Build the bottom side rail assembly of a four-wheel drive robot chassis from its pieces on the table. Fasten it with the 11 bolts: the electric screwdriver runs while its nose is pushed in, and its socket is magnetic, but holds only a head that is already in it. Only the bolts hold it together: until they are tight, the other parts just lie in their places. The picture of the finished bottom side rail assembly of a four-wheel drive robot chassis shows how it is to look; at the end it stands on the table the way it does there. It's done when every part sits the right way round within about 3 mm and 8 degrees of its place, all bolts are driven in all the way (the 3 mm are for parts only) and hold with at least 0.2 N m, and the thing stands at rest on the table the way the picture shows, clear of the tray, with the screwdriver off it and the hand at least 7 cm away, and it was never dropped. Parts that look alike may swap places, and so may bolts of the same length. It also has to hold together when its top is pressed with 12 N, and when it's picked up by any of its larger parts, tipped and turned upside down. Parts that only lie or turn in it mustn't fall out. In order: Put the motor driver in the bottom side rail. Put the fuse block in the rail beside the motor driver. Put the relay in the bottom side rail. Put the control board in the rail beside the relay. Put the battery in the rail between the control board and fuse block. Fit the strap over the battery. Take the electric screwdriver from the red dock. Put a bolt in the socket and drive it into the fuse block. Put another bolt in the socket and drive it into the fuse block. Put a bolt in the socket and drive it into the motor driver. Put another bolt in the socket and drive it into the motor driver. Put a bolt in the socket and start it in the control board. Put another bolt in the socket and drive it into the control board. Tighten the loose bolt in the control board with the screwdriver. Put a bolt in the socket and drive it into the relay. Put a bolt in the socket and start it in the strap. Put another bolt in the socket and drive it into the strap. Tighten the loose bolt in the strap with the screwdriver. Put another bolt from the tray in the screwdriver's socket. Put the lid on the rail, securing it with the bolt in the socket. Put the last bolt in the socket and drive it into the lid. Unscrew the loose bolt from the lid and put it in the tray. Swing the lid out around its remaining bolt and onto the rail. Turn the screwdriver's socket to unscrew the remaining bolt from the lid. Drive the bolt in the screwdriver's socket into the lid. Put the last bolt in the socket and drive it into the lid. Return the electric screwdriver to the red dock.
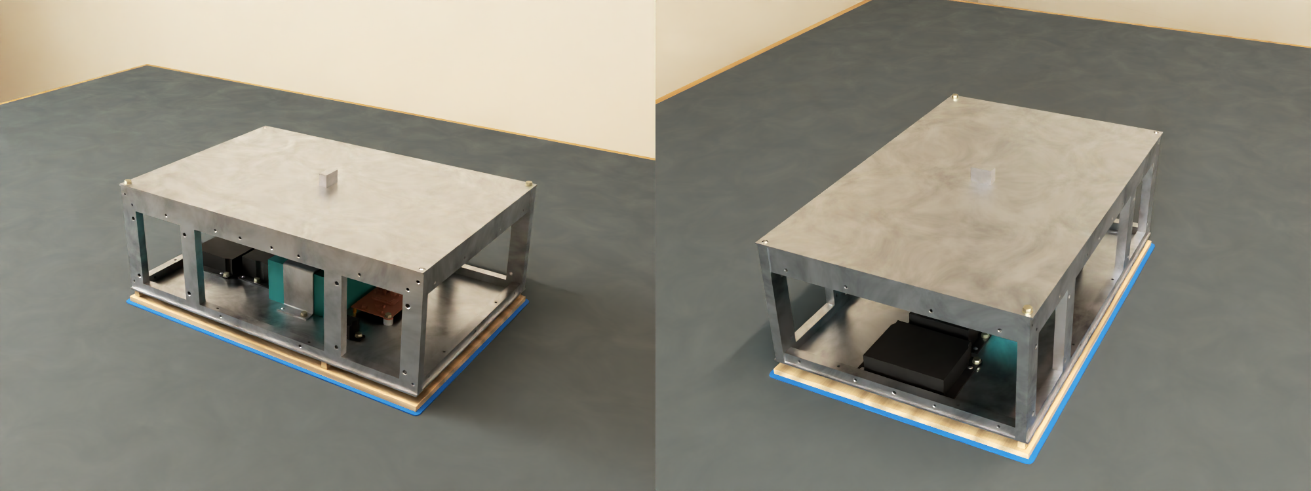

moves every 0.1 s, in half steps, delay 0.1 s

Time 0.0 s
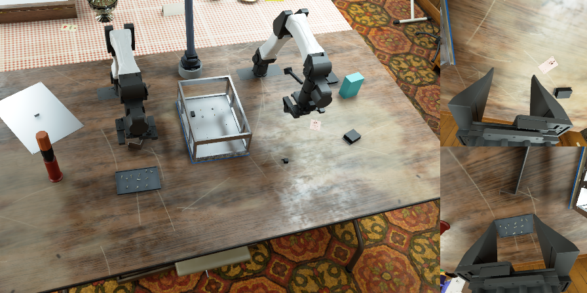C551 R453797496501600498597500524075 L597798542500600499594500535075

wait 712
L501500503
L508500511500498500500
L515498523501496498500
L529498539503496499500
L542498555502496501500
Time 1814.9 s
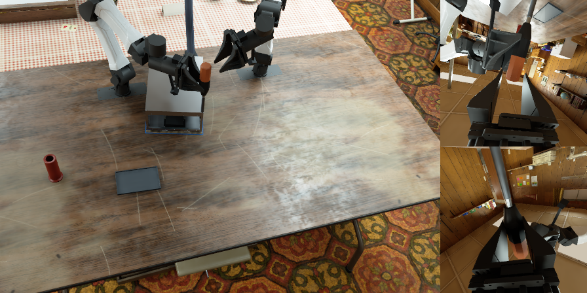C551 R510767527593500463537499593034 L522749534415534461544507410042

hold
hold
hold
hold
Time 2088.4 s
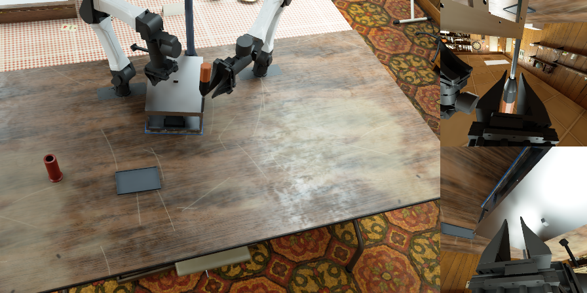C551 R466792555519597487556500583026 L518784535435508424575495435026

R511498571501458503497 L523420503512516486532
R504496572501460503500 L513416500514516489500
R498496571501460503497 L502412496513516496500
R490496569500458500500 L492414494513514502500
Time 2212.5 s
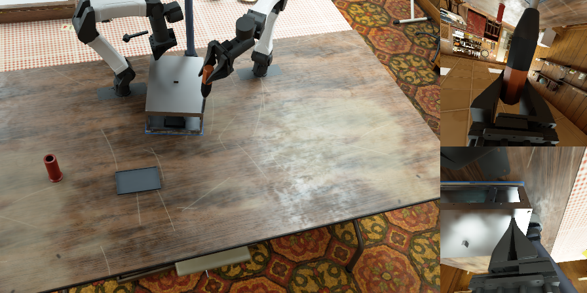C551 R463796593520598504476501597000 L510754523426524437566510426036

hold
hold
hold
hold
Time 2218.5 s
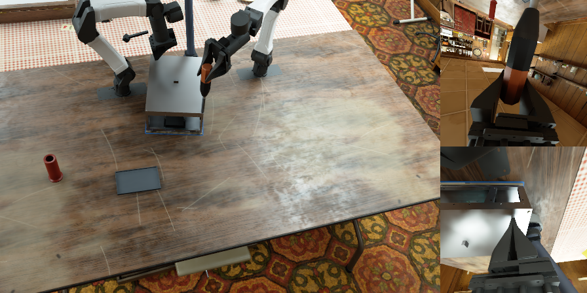C551 R463796593520598504476501597000 L509754524433523430573505432036

hold
hold
hold
hold
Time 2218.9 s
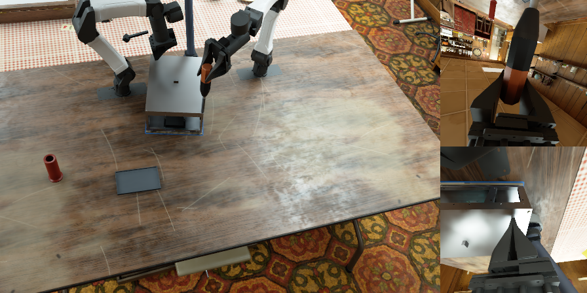C551 R463796593520598504476501597000 L509754524433523430573505432036

hold
hold
hold
L542462452472472493500
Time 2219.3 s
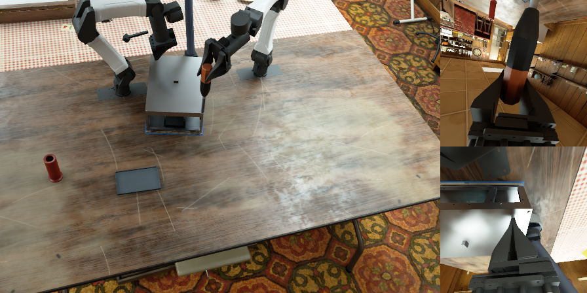C551 R463796593520598504476501597000 L509754524433523430573505432036

L533462461473476495500
L523460467475480496500
L515462474476484499500
L505462480477490502500
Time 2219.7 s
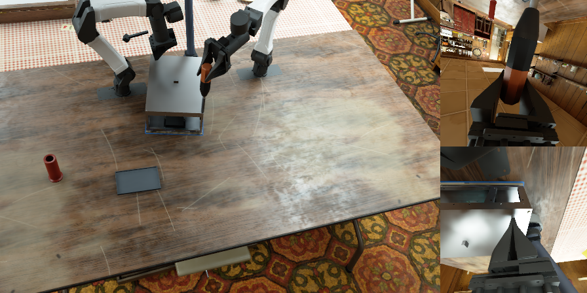C551 R463796593520598504476501597000 L509754524433523430573505432036

L497462487479496503500
L491462491480500504500
L491462491
L496462489482498504500
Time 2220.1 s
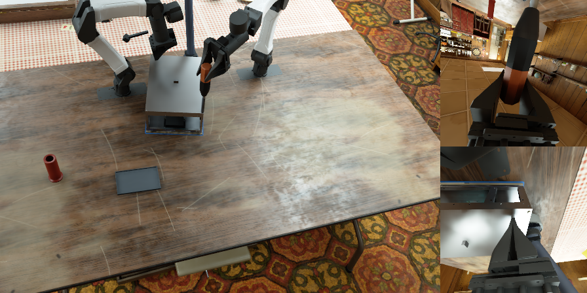C551 R463796593520598504476501597000 L509754524434522428574503433036

hold
hold
hold
hold
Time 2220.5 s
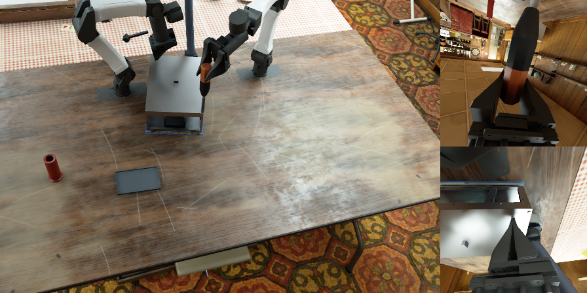C551 R463796593520598504476501597000 L509754524434522428574503433036

hold
hold
hold
hold
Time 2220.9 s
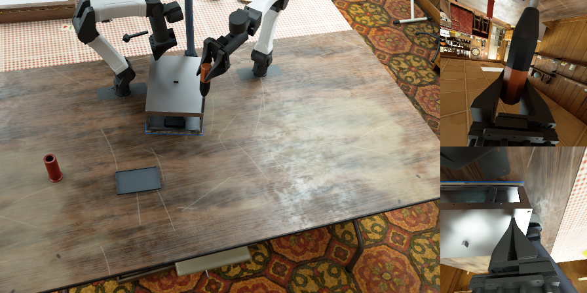C551 R463796593520598504476501597000 L509754524434522428574503433036

hold
hold
hold
hold
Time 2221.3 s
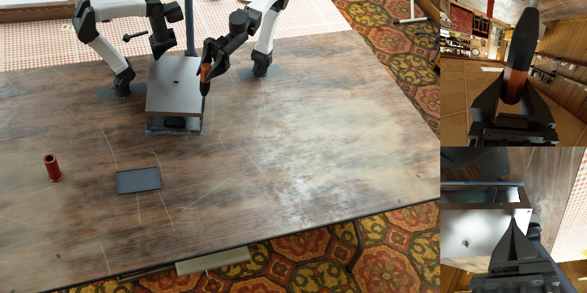C551 R463796593520598504476501597000 L509754524435522428575503433036

hold
hold
hold
hold
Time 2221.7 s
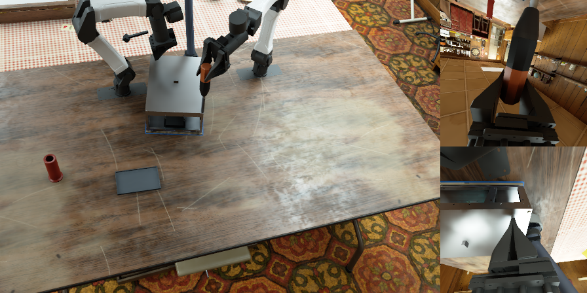C551 R463796593520598504476501597000 L509754524435522428575503433036

hold
hold
hold
hold
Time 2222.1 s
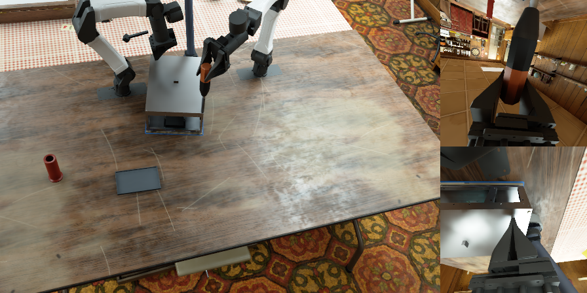C551 R463796593520598504476501597000 L509754524435522428575503433036

hold
hold
hold
hold
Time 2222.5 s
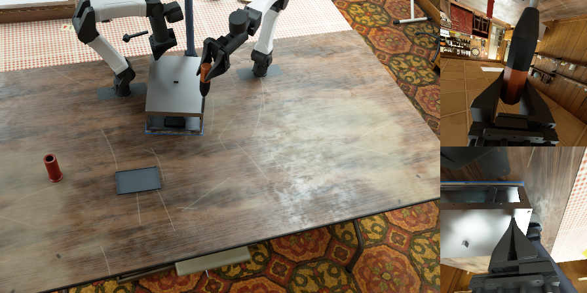C551 R463796593520598504476501597000 L509754524435522428575503433036

hold
hold
hold
hold
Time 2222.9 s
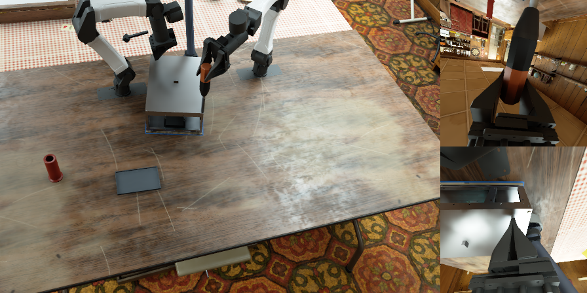C551 R463796593520598504476501597000 L509754524435522428575503433036

hold
hold
hold
hold
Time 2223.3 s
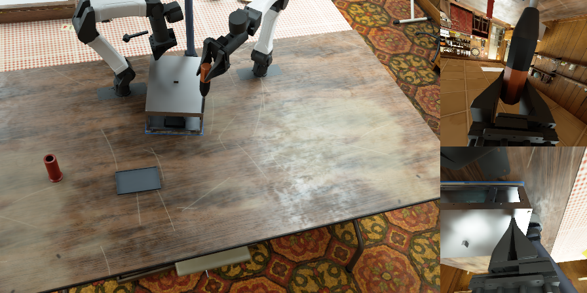C551 R463796593520598504476501597000 L509754524435522428575503433036

hold
hold
hold
hold
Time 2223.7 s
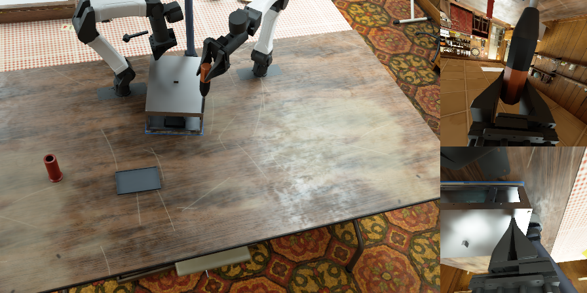C551 R463796593520598504476501597000 L509754524435522428575503433036

hold
hold
hold
hold
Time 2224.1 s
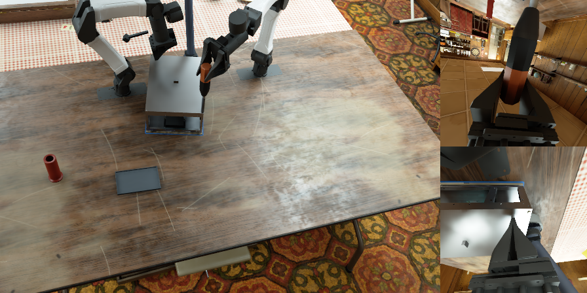C551 R463796593520598504476501597000 L509754524435522428575503433036

hold
L496462489483500507500
L494458490485500508500
hold
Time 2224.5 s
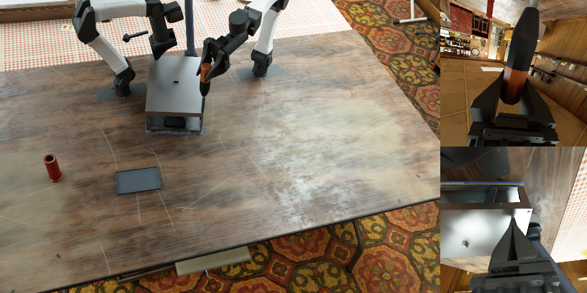C551 R463796593520598504476501597000 L509754524435522428575503434036

L494458490484500510500
hold
hold
hold
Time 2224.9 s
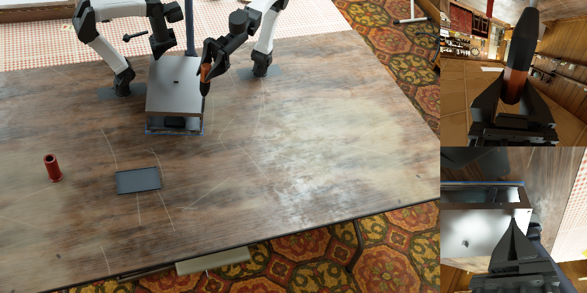C551 R463796593520598504476501597000 L509754524435522428575503434036

hold
hold
hold
hold
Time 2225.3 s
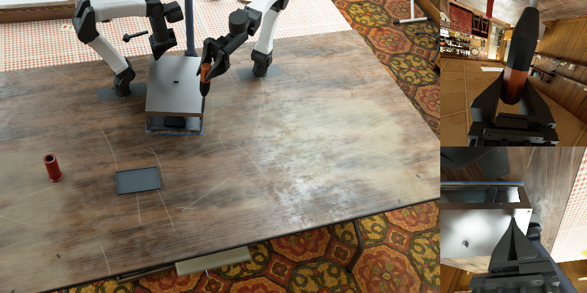C551 R463796593520598504476501597000 L509754524435522427575503434036

hold
hold
hold
hold
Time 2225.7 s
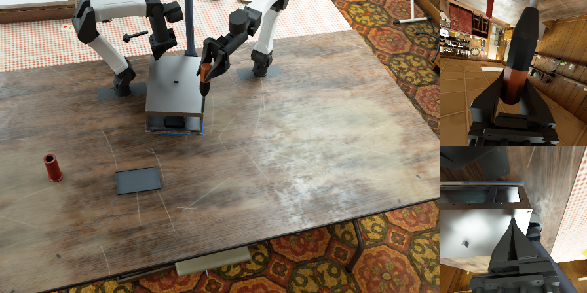C551 R463796593520598504476501597000 L509754524435522427575503434036

hold
hold
hold
hold
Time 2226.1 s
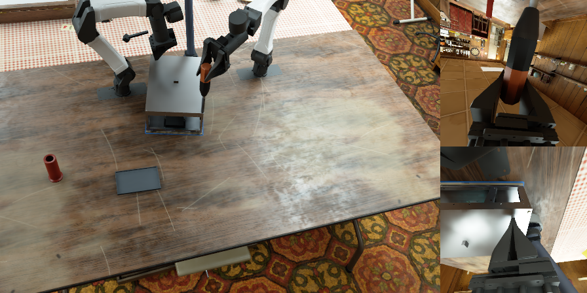C551 R463796593520598504476501597000 L509754524435522427575503434036

hold
hold
hold
hold
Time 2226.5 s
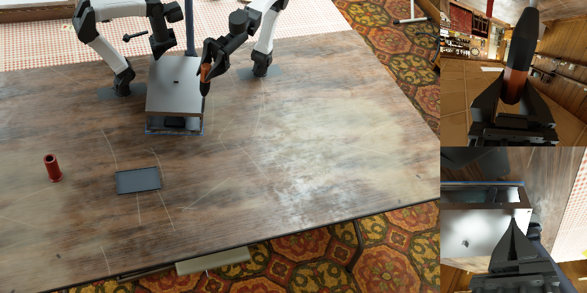C551 R463796593520598504476501597000 L509754524435522427575503434036

hold
hold
hold
hold
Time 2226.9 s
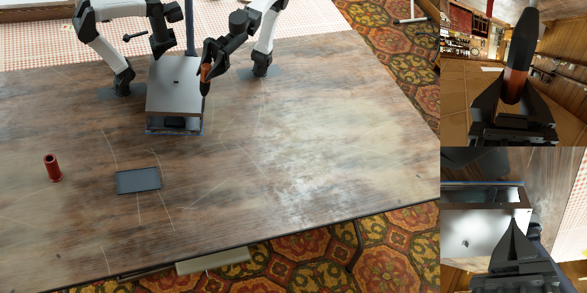C551 R463796593520598504476501597000 L509754524435522427575503434036

hold
hold
hold
hold
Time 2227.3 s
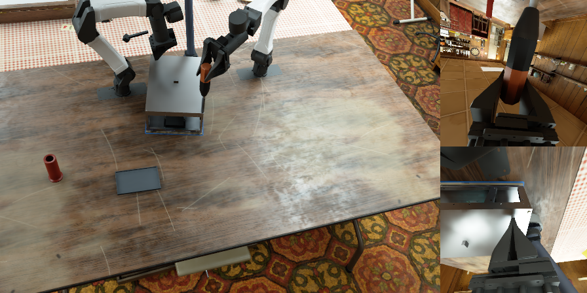C551 R463796593520598504476501597000 L509754524435522427575503434036

hold
hold
hold
hold
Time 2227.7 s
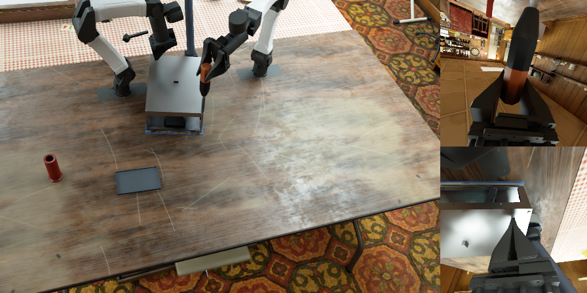C551 R463796593520598504476501597000 L509754524435522427575503434036

hold
hold
hold
hold
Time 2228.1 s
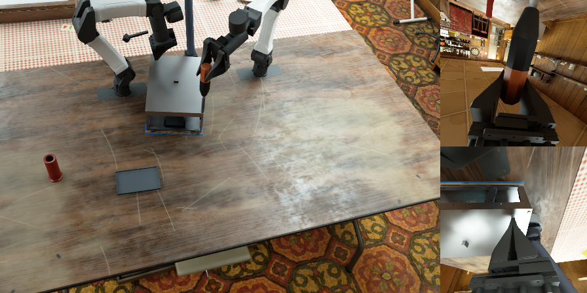C551 R463796593520598504476501597000 L509754524435522427575503434036

hold
hold
hold
hold
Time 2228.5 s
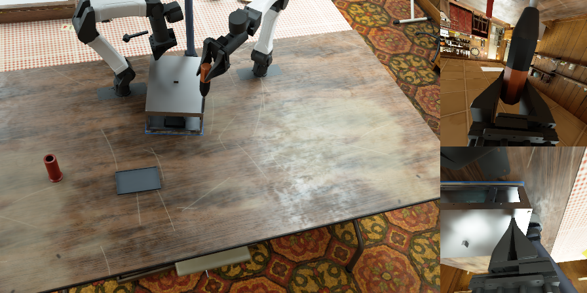C551 R463796593520598504476501597000 L509754524435522427575503434036

hold
hold
hold
hold
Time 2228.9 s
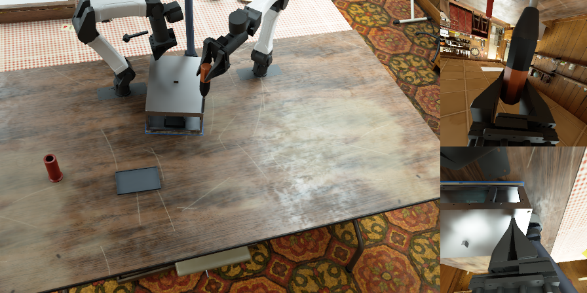C551 R463796593520598504476501597000 L509754524435522427575503434036

hold
hold
hold
hold
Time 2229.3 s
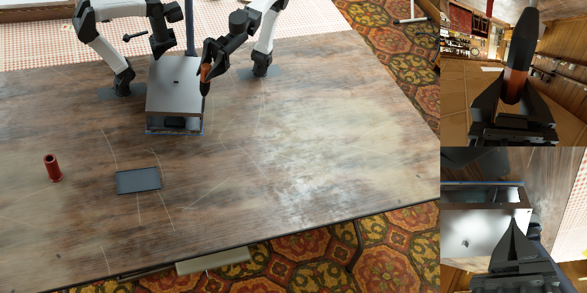C551 R463796593520598504476501597000 L509754524435522427575503434036

hold
hold
hold
hold
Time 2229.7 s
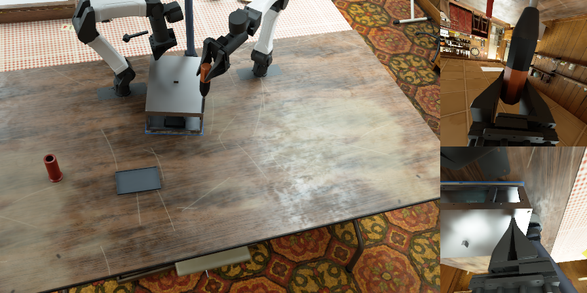C551 R463796593520598504476501597000 L509754524435522427575503434036

hold
hold
hold
hold
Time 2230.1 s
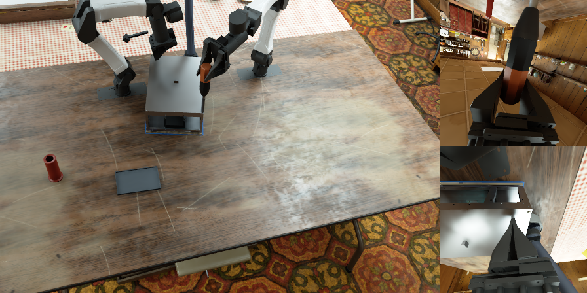C551 R463796593520598504476501597000 L509754524435522427575503434036

hold
hold
hold
hold
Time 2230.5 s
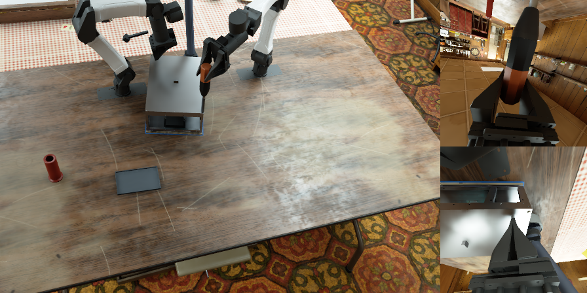C551 R463796593520598504476501597000 L509754524435522427575503434036

hold
hold
hold
hold
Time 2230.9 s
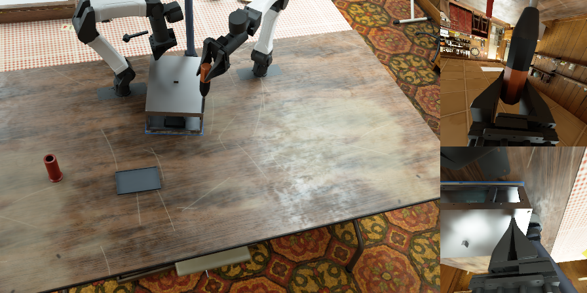C551 R463796593520598504476501597000 L509754524435522427575503434036

hold
hold
hold
hold
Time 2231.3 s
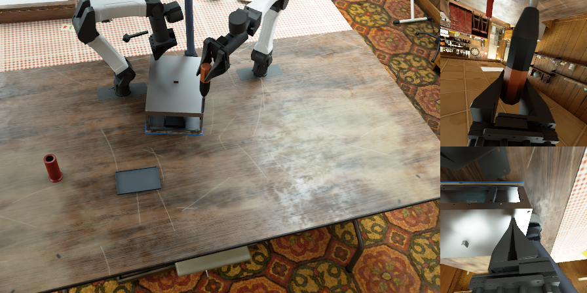C551 R463796593520598504476501597000 L509754524435522427575503434036

hold
hold
hold
hold
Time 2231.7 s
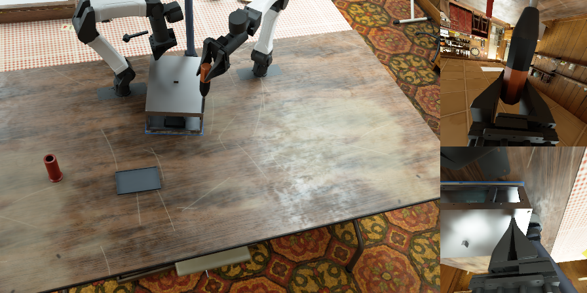C551 R463796593520598504476501597000 L509754524435522427575503434036

hold
hold
hold
hold
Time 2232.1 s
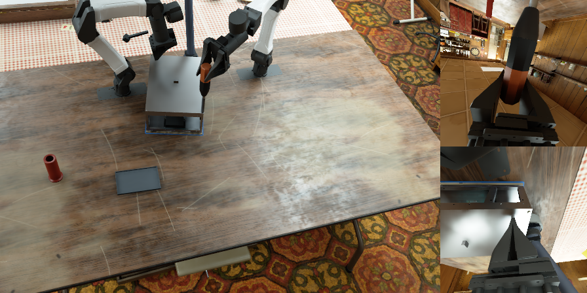C551 R463796593520598504476501597000 L509754524435522427575503434036

hold
hold
hold
hold
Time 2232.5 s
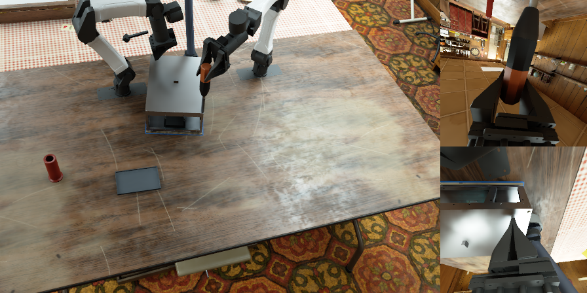C551 R463796593520598504476501597000 L509754524435522427575503434036

hold
hold
hold
hold
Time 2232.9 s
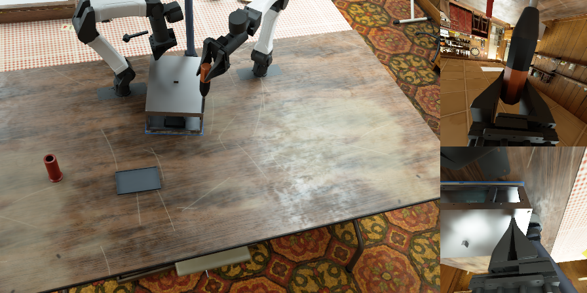C551 R463796593520598504476501597000 L509754524435522427575503434036

hold
hold
hold
hold
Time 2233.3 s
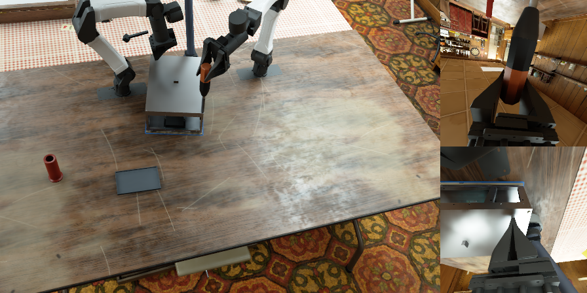C551 R463796593520598504476501597000 L509754524435522427575503434036

hold
hold
hold
hold
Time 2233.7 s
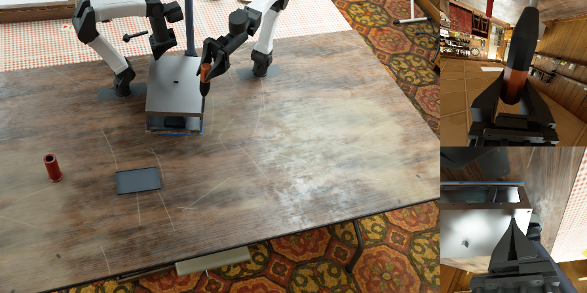C551 R463796593520598504476501597000 L509754524435522427575503434036

hold
hold
hold
hold
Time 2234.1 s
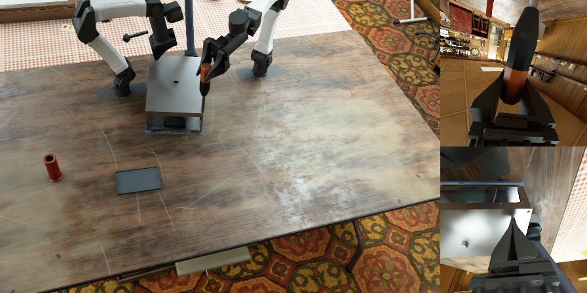C551 R463796593520598504476501597000 L509754524435522427575503434036

hold
hold
hold
hold
